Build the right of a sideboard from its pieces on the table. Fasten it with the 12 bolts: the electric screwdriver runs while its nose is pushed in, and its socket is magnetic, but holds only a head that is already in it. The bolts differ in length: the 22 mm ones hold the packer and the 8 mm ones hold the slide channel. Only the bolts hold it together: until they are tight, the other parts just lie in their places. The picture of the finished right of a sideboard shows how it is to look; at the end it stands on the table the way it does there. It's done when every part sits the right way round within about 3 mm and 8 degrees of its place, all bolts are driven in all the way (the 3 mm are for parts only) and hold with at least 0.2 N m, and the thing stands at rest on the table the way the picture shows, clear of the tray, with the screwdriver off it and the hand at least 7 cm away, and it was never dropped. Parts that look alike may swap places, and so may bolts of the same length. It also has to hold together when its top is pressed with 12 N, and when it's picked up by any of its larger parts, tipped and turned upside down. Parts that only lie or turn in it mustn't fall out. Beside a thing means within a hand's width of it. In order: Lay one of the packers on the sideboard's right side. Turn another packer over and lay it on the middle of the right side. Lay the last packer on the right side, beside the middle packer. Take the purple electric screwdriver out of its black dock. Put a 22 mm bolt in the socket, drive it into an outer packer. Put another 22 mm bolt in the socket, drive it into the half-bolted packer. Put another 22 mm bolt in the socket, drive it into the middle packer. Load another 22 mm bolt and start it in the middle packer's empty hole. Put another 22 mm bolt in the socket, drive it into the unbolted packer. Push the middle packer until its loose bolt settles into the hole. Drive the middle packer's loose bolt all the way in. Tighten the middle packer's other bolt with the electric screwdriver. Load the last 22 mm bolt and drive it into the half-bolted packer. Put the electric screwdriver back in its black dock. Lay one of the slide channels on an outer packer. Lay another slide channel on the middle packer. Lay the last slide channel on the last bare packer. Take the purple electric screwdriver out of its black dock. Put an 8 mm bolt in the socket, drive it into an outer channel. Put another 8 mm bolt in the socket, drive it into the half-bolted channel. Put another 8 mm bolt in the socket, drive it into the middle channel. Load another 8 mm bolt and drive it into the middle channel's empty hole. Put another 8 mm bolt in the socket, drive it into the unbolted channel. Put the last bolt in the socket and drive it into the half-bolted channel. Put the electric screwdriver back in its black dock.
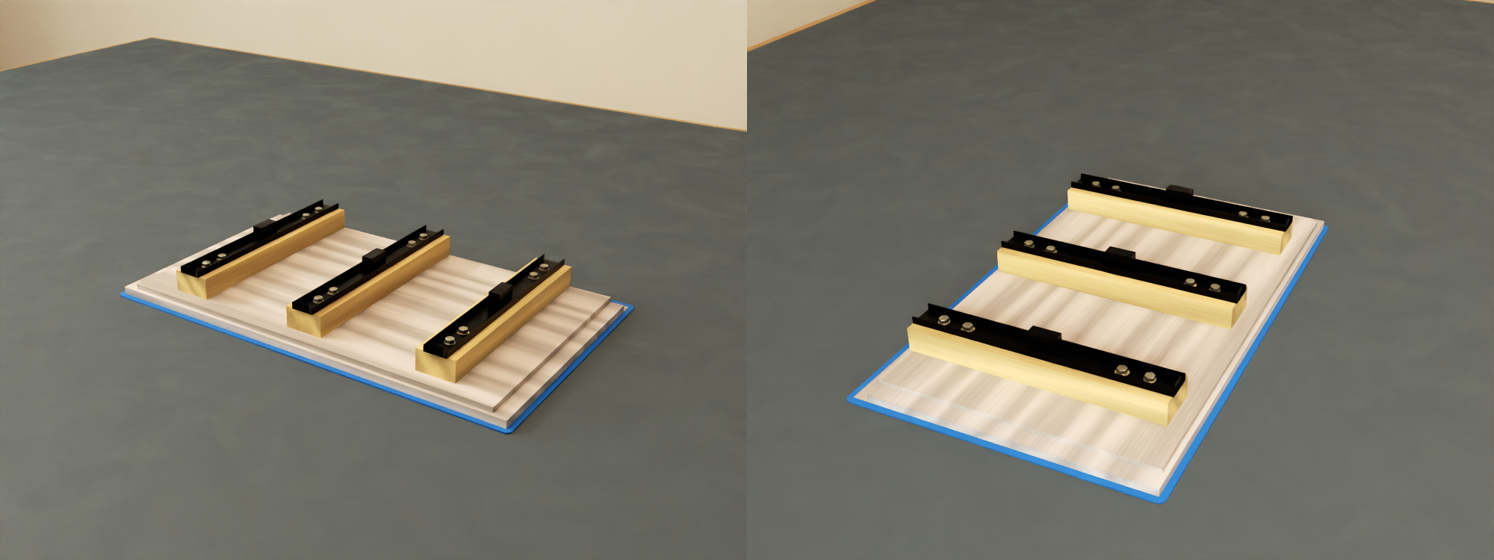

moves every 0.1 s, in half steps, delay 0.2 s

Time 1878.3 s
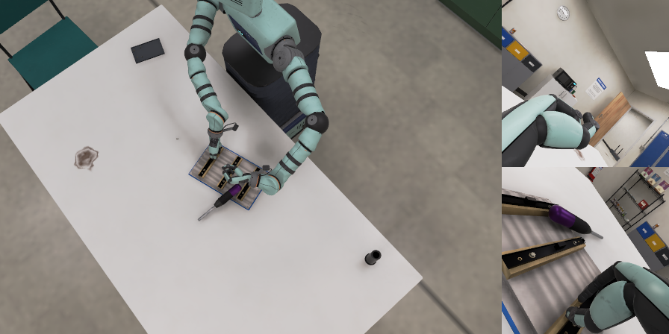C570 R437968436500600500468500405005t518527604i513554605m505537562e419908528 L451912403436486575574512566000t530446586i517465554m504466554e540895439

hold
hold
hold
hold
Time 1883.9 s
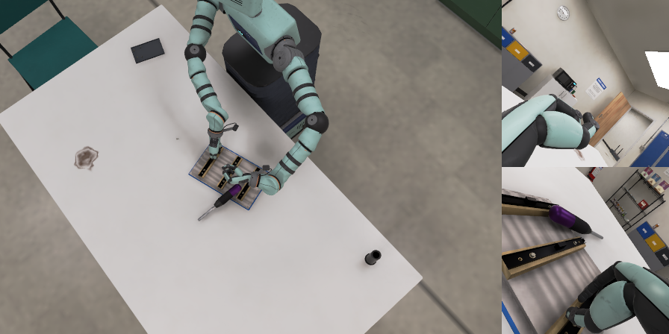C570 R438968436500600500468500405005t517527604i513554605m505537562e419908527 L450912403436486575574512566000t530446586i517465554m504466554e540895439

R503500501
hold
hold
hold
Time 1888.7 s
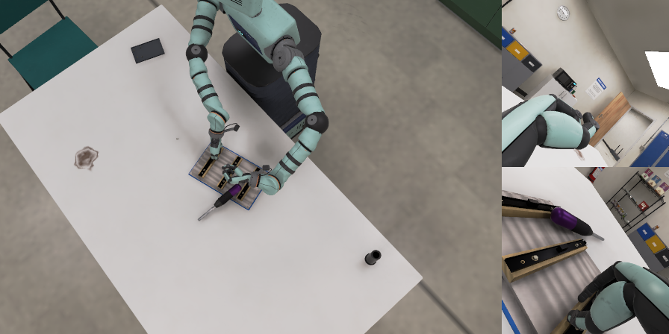C570 R439968436500600500469500405007t514525604i513554605m505537562e420908527 L450912403436486575574512566000t530446586i517465554m504466554e540895439

hold
hold
hold
hold
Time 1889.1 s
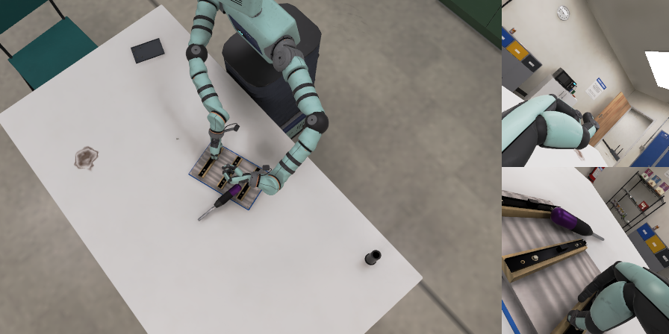C570 R439968436500600500469500405007t514525604i513554605m505537562e420908527 L450912403436486575574512566000t530446586i517465554m504466554e540895439

hold
hold
hold
hold
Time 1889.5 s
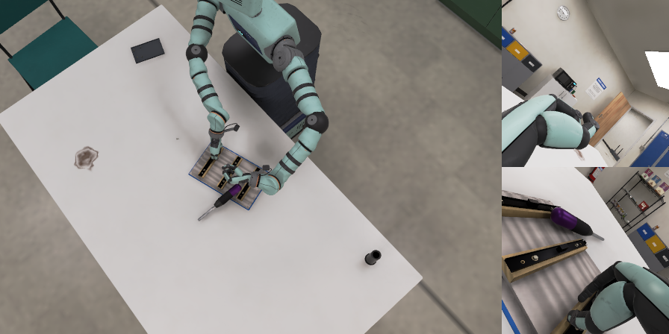C570 R439968436500600500469500405007t514525604i513554605m505537562e420908527 L450912403436486575574512566000t530446586i517465554m504466554e540895439

hold
hold
hold
hold
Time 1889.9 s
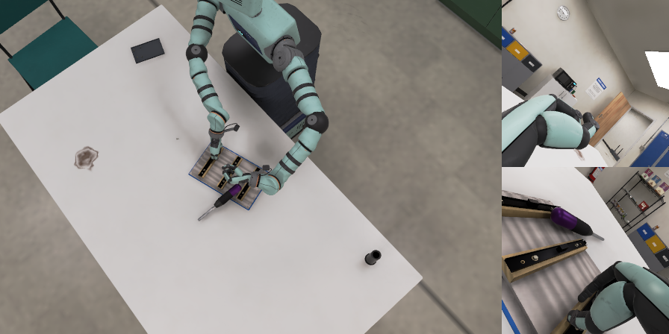C570 R439968436500600500469500405007t514525604i513554605m505537562e420908527 L450912403436486575574512566000t530446586i517465554m504466554e540895439

hold
hold
hold
hold
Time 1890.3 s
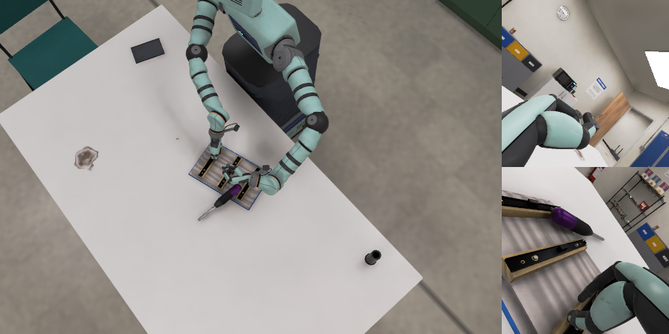C570 R439968436500600500469500405007t514525604i513554605m505537562e420908527 L450912403436486575574512566000t530446586i517465554m504466554e540895439

hold
hold
hold
hold
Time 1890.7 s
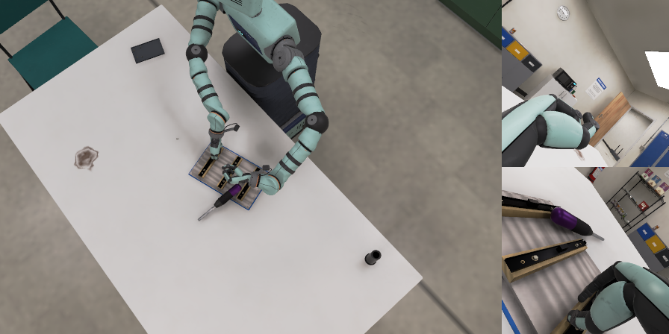C570 R439968436500600500469500405007t514525604i513554605m505537562e420908527 L450912403436486575574512566000t530446586i517465554m504466554e540895439

hold
hold
R500498504
R500492504500500500500
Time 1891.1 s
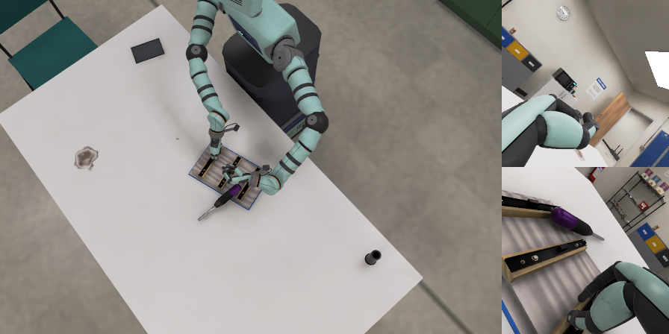C570 R439968436500600500469500405007t514525604i513554605m505537562e420908527 L450912403436486575574512566000t530446586i517465554m504466554e540895439

R498482504
R496470505
R493458508e487470501
R487446514e476452502
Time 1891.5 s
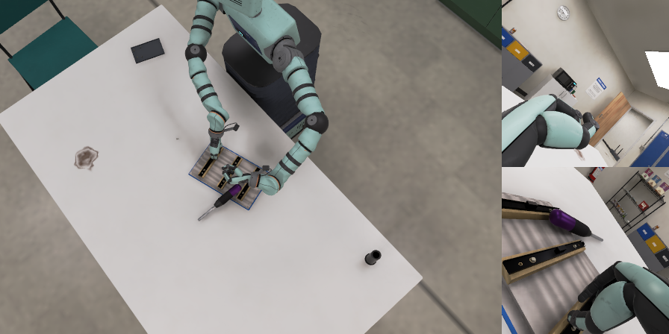C570 R438965436500600500469500405007t513525604i513554605m505537562e419906527 L450912402436486575574512566000t529446586i517465554m504466554e540895439

R478442526500502500500t500499500
R470452545502504499500
R463466565501504497500t500498500i500501500
R457474577500504500500t500499500e421464543
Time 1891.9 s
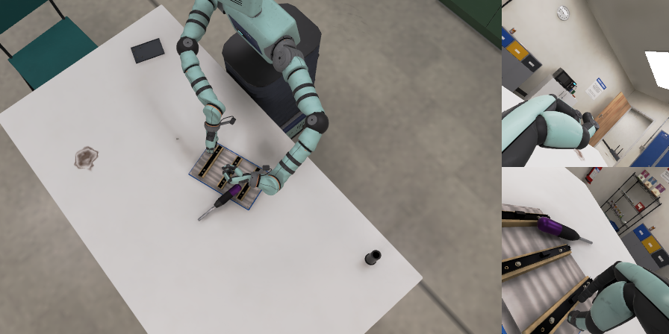C570 R435955439499600500468500405007t513525604i513554605m505537562e412898528 L451912402436486575574512566000t529446586i517465554m504466554e540895439

R453480584502506499500t500498500i500502500
R453482587502506499500t500499500
R450484590502506499500t500498500i500502500
R447484590503506501500t500499500
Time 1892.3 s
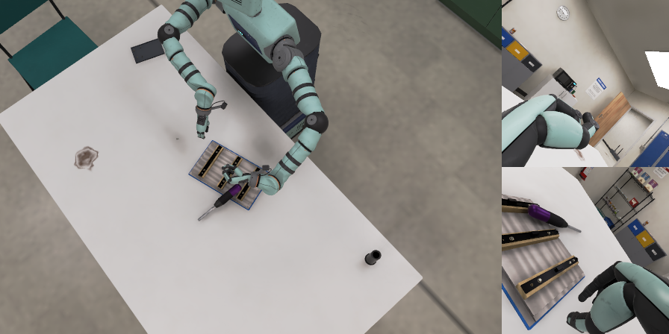C570 R424950458500600499464499407010t513523604i513555605m505537562e390888542 L450912403436486575574512566000t529446586i517465554m504466554e540895439

R449484589504506500500t500498500i500502500
R449486589503508498500t500499500
R448488591502508499500t500498500i500502500e453476575
R451488592503506501500
